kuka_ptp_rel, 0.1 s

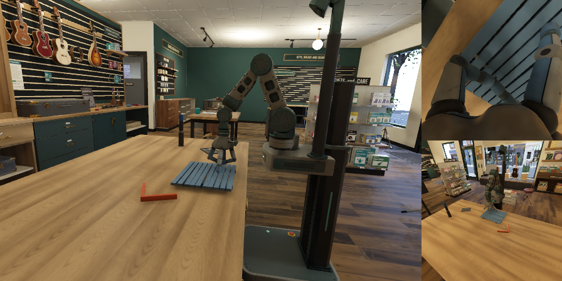R joints -73 83 18 135 -8 28 -4, 386 154 31, 0 12 -99, 100 -3 0, 0, tips 0 -6 127, 115 0 145, 0 7 127, -119 0 143. Torso joints 537. Base. Camera 289 1224 398, 14 -97 -21, -99 -15 4

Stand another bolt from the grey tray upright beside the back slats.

PTP_REL {A1 0.98, A2 -1.17, A3 -0.71, A4 0.50, A5 -0.01, A6 0.18, A7 0.22}
SET_torso({t1 -5.4})
